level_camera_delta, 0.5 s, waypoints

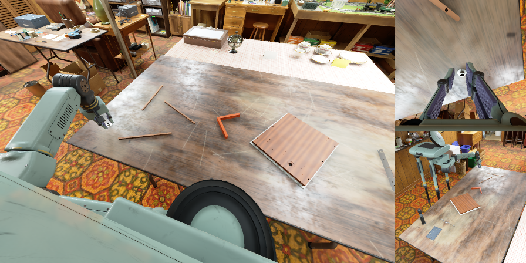R -445 493 423, -16 97 19, -77 0 -64, 24. Base. Head 19 53. Camera 1303, 0 80 60, 100 0 0

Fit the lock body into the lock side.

R486505505501497501500 B500500500
